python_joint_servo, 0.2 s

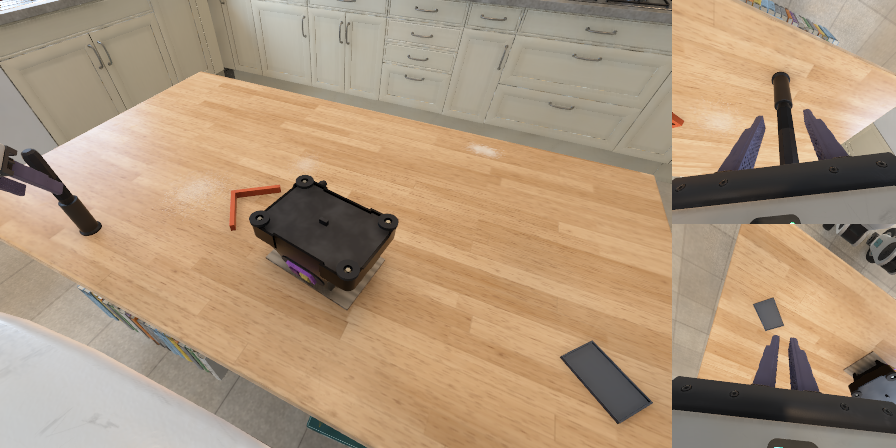R joints 68 69 -46 126 89 -101 33, 406 -288 288, 24 9 -97, -34 94 0, 16. L joints 57 104 -81 70 111 -41 -10, 339 792 166, 44 25 -86, -48 88 1, 62. Torso joints 385. Base. Head 25 47. Camera 142 33 594, 62 29 -73, 42 -91 0
right.servo_j([1.187, 1.197, -0.797, 2.192, 1.550, -1.770, 0.569])
right.gripper.move(0.016)
left.servo_j([0.992, 1.818, -1.416, 1.230, 1.937, -0.710, -0.173])
left.gripper.move(0.062)
torso.move(0.385)
base.move(0.000, 0.000, 0.000)
head.move(0.435, 0.821)

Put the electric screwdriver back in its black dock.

left.servo_j([0.992, 1.849, -1.416, 1.265, 1.941, -0.714, -0.170])
